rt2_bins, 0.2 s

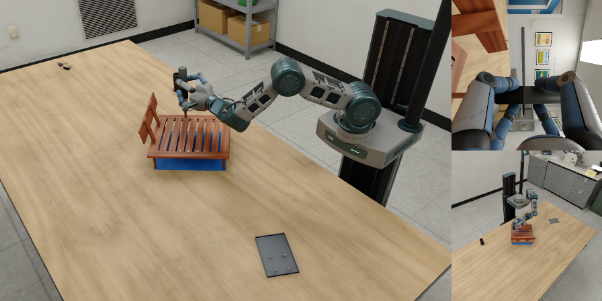R 485 -498 991, 0 -100 1, -71 1 70, 41, tips 0 -31 156, 32 0 156, 0 30 155, -30 0 156. Base. Camera 1289 658 1746, -52 -60 -61, -75 66 0

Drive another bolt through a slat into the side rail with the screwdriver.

0 126 129 128 128 128 128 213 128 128 128 128 128 128 128 128 128 128 128 128 128 128 128
